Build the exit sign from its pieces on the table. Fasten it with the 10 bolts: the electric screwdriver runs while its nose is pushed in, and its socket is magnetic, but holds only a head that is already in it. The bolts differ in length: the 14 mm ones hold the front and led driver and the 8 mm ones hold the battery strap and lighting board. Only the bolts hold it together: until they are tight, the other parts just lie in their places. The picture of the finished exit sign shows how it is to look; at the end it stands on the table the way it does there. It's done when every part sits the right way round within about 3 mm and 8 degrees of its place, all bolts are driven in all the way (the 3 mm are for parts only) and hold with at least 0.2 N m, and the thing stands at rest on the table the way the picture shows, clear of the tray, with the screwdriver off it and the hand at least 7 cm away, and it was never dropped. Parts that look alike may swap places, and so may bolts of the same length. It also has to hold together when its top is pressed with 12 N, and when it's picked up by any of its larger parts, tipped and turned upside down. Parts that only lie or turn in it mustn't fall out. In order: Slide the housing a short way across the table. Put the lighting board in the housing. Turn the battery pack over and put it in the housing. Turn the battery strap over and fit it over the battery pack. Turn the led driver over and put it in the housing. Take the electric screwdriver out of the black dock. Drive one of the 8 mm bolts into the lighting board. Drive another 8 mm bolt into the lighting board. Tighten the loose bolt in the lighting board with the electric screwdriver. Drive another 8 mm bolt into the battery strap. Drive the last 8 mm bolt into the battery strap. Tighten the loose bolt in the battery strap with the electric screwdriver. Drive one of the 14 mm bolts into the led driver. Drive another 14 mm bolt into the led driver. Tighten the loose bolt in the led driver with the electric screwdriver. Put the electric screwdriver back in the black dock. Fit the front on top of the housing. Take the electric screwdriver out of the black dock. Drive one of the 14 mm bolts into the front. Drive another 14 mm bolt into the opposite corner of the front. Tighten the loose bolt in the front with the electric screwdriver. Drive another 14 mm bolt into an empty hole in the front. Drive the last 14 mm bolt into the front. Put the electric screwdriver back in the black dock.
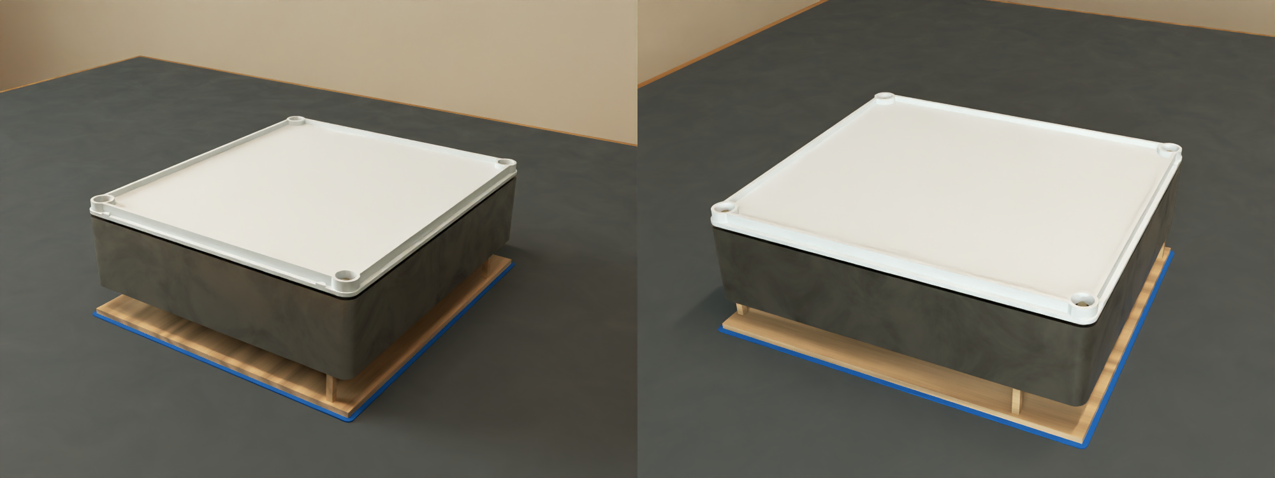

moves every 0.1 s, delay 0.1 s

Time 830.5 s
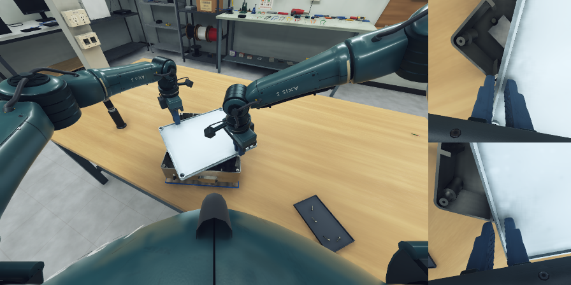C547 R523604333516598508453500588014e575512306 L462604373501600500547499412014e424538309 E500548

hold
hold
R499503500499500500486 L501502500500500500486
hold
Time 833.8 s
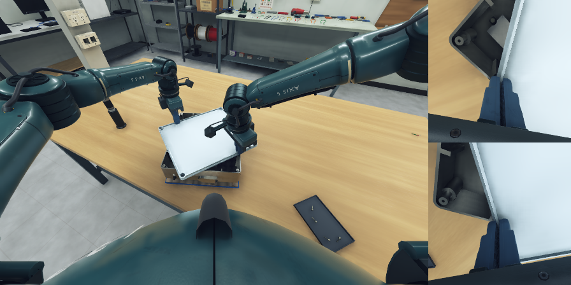C548 R523603333515598508451500587002e576512305 L462604372501600499548499412003e423538308 E500548

R508487511500490500500 L496487489500490500500
R511489516500486500500 L496488484500486500500
R513490520500483500500 L495490479500483500500
R513492524500481500500e510500497 L496491476500481500500
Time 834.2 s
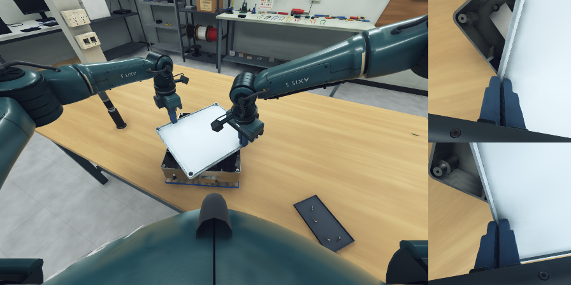C548 R527598339514599510438501578002e580511304 L460599367500600500562499422003e418535307 E500548

R512493526501480500500 L497493475500480500500
R511494527501480500500 L500493475500480500500
R509496527500480500500 L501494474500480500500
R506495527500480500500 L504495472500479500500e486492492
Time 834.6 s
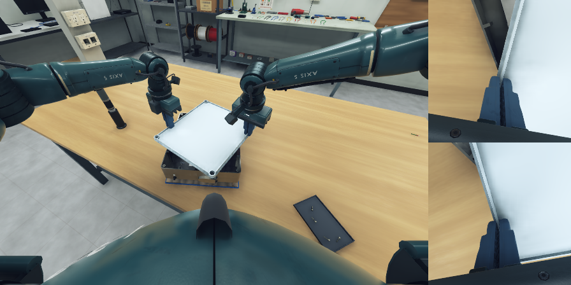C548 R532596349510598514417500556002e584512303 L460596356500600500582500443003e409532303 E500548

R504495527500480500500 L507495472500479499500
R502494526501480500500 L509495473500480499500
R501494524501481500500 L509495475499481500500
R499496520501484500500 L509496478499483500500
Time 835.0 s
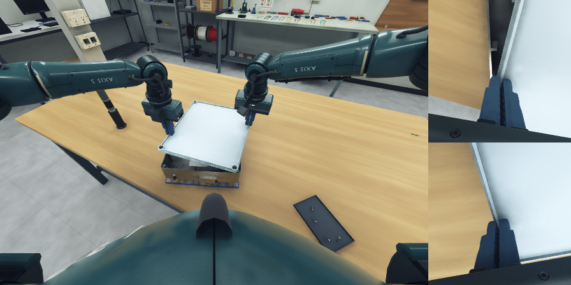C548 R533594361505599516404501528002e584516304 L463595345501600501596500471003e403529300 E500548

R498497517501487500500 L508497481499486500500
R497498513501490500500 L507498486499490500500
R498497509501493500500 L505498490499493500500
R499498505 L503499494
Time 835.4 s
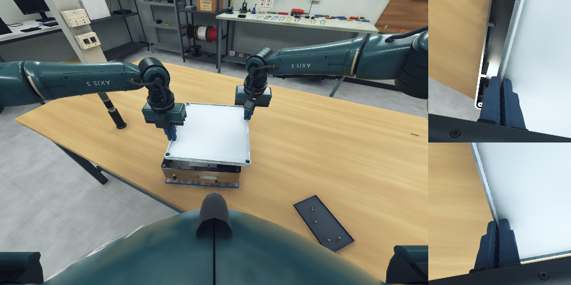C548 R532593367502599517400500510002e582519305 L466594338500600501599500490003e402528299 E500548

L501499497500499500500
R500499501
hold
hold
hold
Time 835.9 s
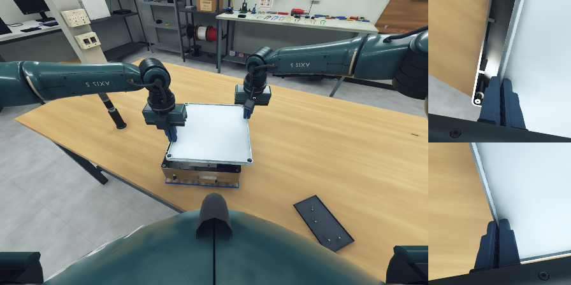C548 R532593368501598517400500508002e582519306 L466594337500600501600500492003e402528299 E500548

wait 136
R499500500 L499501500
R497502500 L496502500
R493505500 L493505500
R491507501 L490507500
R489509501 L489509500
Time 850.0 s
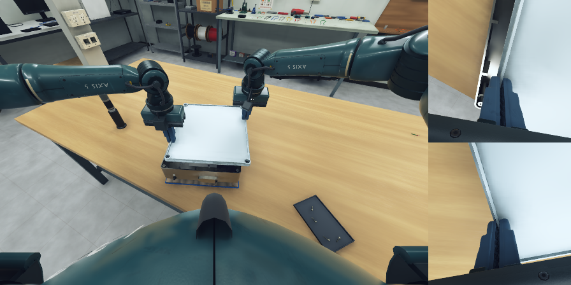C548 R530595368502598517400500508002e581520306 L464595337500600501600500492003e401529298 E500548

R488510500 L488510499
R490511500 L490511499
R492512500 L493511500499501500500
R495511500 L496511500
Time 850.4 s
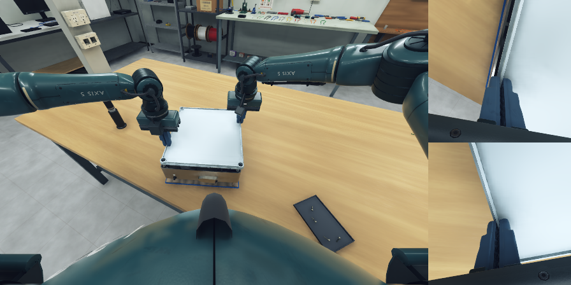C547 R526600368502598517400500508002e577523308 L460600338501600501600500492003e398531296 E500548

R497510500 L499510500
R499507500 L500507500
R499504499 L500505500
R499502499e497498500 L500503500
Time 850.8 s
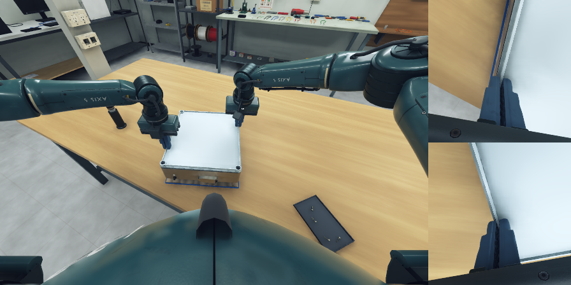C548 R525604368502599517400500508002e575525309 L459604338500600500600500491003e398533296 E500548

L499502499e500498500
hold
hold
hold
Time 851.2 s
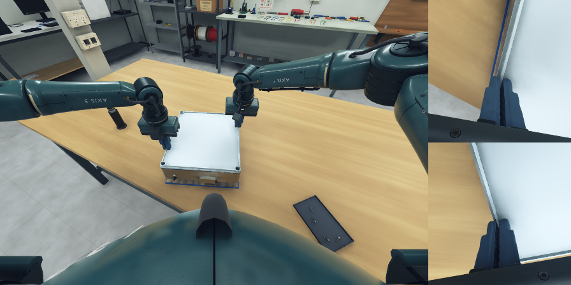C547 R525604368502598518400500508002e575524309 L459605338501600500600499491003e398533296 E500548

hold
hold
hold
hold
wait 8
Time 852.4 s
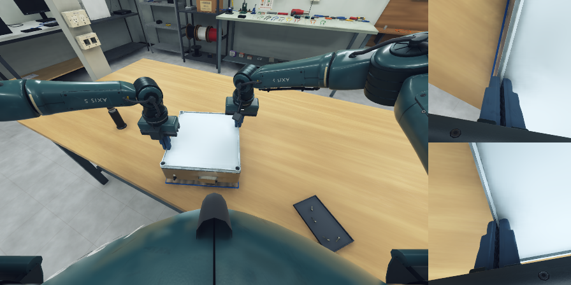C547 R525604368502598518400500508002e575524309 L459605338501600500600499491003e398533296 E500548

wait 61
L500500500
R500499500 L500499500
L501498500
R499499501 L501497499
L501498499
R499501501 L501501499
L501502499
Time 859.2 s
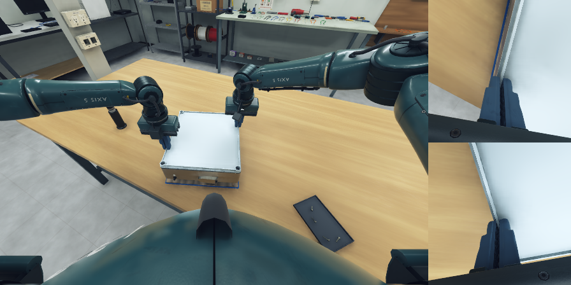C548 R525604368502598517400500508002e575524309 L459604338500600500600500492003e398533296 E500548

hold
L501501499
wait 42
R499502501500500500514 L501502499500500500515
R499502501500500500510 L501502499500500500510
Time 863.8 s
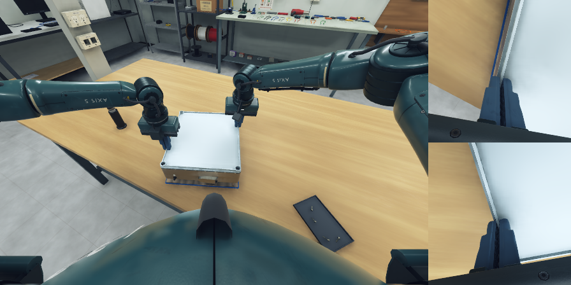C547 R525604368502598518400501508004e574524309 L459605338500600500600500492003e398533297 E500548

hold
R500502500
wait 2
L500501500
R500499500 L500499500
R500496500499500500504 L500495500500500500504
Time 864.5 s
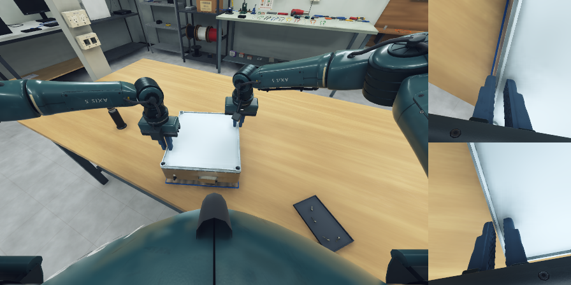C547 R524604368502598518400501508012e574524309 L459605337500600500600500492013e398533297 E500548

R500489500 L500489500
R501483499500500500513 L500483499500500500513
R501478500 L500478500
R501475501500500500513 L500475500500500500513
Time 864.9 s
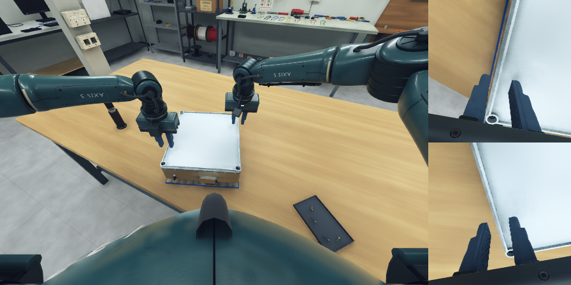C547 R525599368502598517400500508026e575522308 L459599337500600500600500492026e398531296 E500548

R500474500 L500473500
R500473500500500500515 L499473500499500500515
R500475500 L500475501
R500478501 L500479501
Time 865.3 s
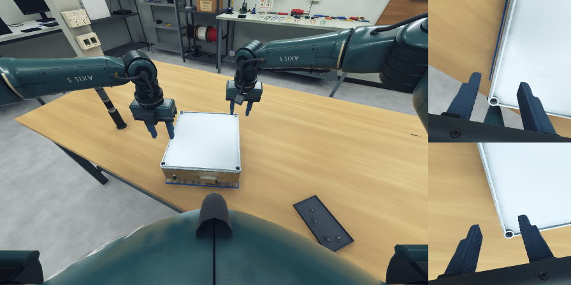C547 R525588368502598517400500508050e576517307 L459588337500600500600500492050e397527295 E500548

R500485501 L500485501
R500491501 L500491501
L500496501
hold
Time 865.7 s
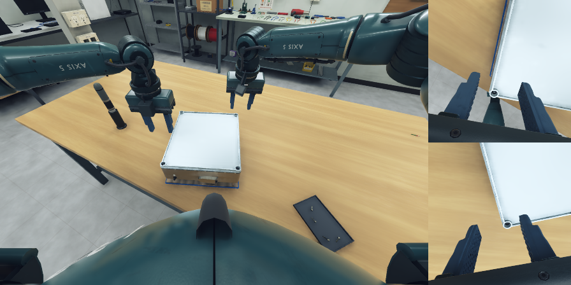C547 R525582368502598517400500508050e576514306 L459583338500600500600500492050e397524295 E500548

hold
hold
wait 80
R502500498500501500500 L497500499
R506500495500504501500 L493500498500498500500
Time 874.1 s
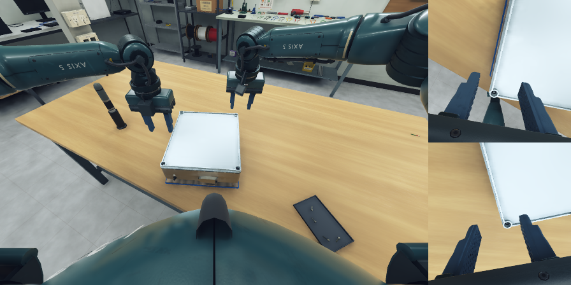C547 R525582368502598517400500508050e576514306 L459583338500600500600500492050e397524295 E500548

R511500490499508501500 L485499496500494500500
R516500483498512502500 L476498495500491500500e482497484
R523501476498517503500 L467496493500489500504
R531501469497522504500 L459494490500486500500
